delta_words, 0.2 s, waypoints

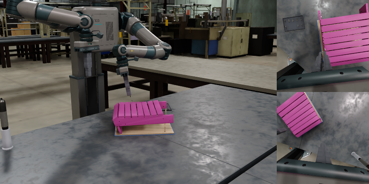R -257 270 1463, 0 100 0, -61 0 -79, 0. L -61 431 1682, 18 98 -2, 4 -3 -100, 6. Base. Camera 582, 0 24 97, 100 1 0

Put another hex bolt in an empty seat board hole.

R right 0 open 1 L left 12 down 16 near 14 cw 1 tipright 5 close 6 B500500500
